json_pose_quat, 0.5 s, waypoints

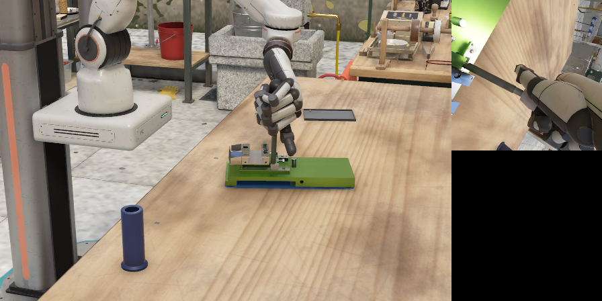R 555 -351 915, -52 -70 -49, 85 -42 -31, 0, tips 93 135 112, 31 55 99, 8 52 84, -17 51 80, -41 60 91. Base. Camera 955 -1794 1415, -28 90 -34, 96 29 0
{"arm": {"position": [0.555, -0.351, 0.915], "rotation": [0.141, 0.691, 0.518, -0.484], "gripper": 0.000, "thumb": [0.093, 0.135, 0.112], "index": [0.031, 0.055, 0.099], "middle": [0.008, 0.052, 0.084], "ring": [-0.017, 0.051, 0.080], "little": [-0.041, 0.060, 0.091]}, "base": [0.000, 0.000, 0.000]}

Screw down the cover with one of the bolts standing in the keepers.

{"arm": {"position": [0.556, -0.348, 0.914], "rotation": [0.140, 0.693, 0.519, -0.481], "thumb": [0.092, 0.135, 0.113], "index": [0.031, 0.056, 0.096], "middle": [0.008, 0.054, 0.081], "ring": [-0.017, 0.053, 0.079], "little": [-0.041, 0.061, 0.091]}}
